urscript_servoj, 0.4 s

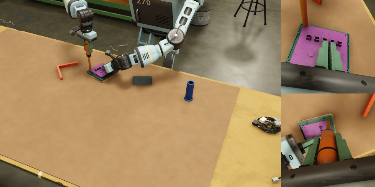R joints 104 41 -89 96 -96 87 73, 516 -214 171, 0 0 -100, -30 -95 0, 31. L joints 76 2 -78 52 -66 55 -83, 477 -146 43, -25 -80 -54, -95 30 0, 4. Torso joints 453. Base. Camera 1856 671 1161, -71 -30 -64, -40 92 2
servoj([1.8159, 0.7172, -1.5536, 1.6788, -1.6717, 1.5187, 1.2692]) # right
rq_move(184) # right
servoj([1.3250, 0.0288, -1.3634, 0.9106, -1.1440, 0.9632, -1.4509]) # left
rq_move(246) # left
set_torso([0.453])
set_base([0.000, 0.000, 0.0000])

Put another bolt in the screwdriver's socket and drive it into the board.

servoj([1.8086, 0.7176, -1.5554, 1.6738, -1.6733, 1.5093, 1.2661]) # right
rq_move(255) # right
servoj([1.3256, 0.0231, -1.3705, 0.8972, -1.1513, 0.9636, -1.4500]) # left
rq_move(223) # left
